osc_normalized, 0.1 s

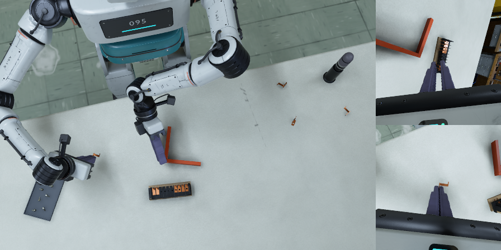R 432 -254 76, -25 25 -94, 55 83 7, 1. L 487 -20 103, 69 7 -72, 69 27 68, 12. Base. Camera 727 7 1278, -27 7 -96, 22 97 1

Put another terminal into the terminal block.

[0.041, 0.133, 0.013, -0.027, 0.092, -0.171, 1.00, -0.042, -0.028, 0.020, 0.081, -0.073, -0.157, 0.81, 0.000, 0.000, 0.000]
